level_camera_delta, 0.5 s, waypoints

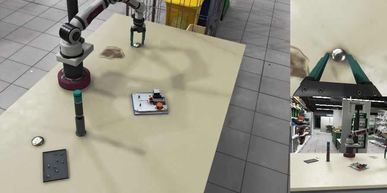R 21 1044 1775, -1 100 0, 95 1 32, 63. Camera 1820, 4 64 77, 100 -7 0

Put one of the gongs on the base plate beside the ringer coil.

R500503501500500500460
